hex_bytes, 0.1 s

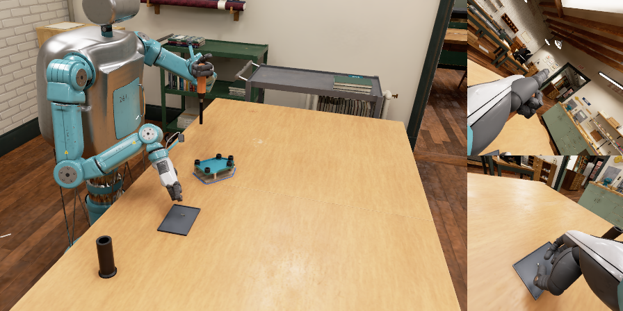R -141 719 1110, 35 93 15, 18 9 -98, 7, tips 18 31 106, 18 63 108, 6 43 74. L -124 341 1246, -50 -9 -86, -87 2 50, 0, tips 64 -96 80, 22 -37 61, 5 -35 58. Base. Camera 783, 2 45 89, 100 -4 0

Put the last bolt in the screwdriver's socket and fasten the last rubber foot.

7F68127FC7947A58ADEC2800800800800800800800800800800800800800800800FFF800800800800800800800800800800800800
